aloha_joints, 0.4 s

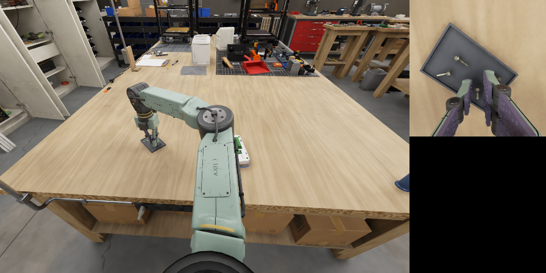R joints 7 98 -97 66 -80 86 66, 804 277 31, 0 0 -100, -14 -99 0, 14. Torso joints 590. Base. Camera 240 4 567, 75 3 -66, 5 -100 0
[0.128, 1.708, -1.701, 1.158, -1.393, 1.508, 1.155, 0.12, 0.590, 0.000, 0.000, 0.000]

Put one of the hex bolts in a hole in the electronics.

[0.127, 1.697, -1.707, 1.156, -1.399, 1.496, 1.159, 0.12, 0.590, 0.000, 0.000, 0.000]
